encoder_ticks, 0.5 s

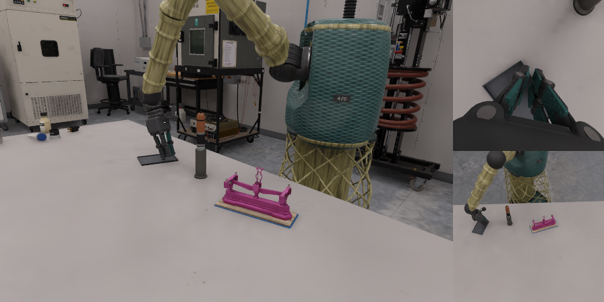R joints 130 26 -56 119 -120 47 -15, 342 -647 40, 5 30 -95, 99 -16 0, 10. Torso joints 605. Camera 1378 -160 429, -92 -22 -32, -24 97 3
3524,2344,1414,3399,687,2588,1881,10,605

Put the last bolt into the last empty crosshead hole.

3523,2346,1417,3400,689,2585,1879,10,605
